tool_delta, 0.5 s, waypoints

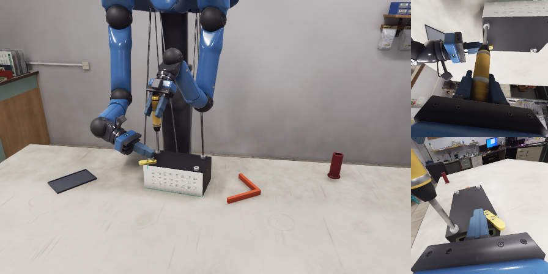R -193 488 984, 88 30 -36, -38 -1 -93, 0. L -182 348 1027, -28 77 -57, 90 0 -45, 34. Base. Camera 609, 1 39 92, 100 -1 0

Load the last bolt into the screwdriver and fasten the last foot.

R497500501500499501502 L501500504501501500490 B500500500
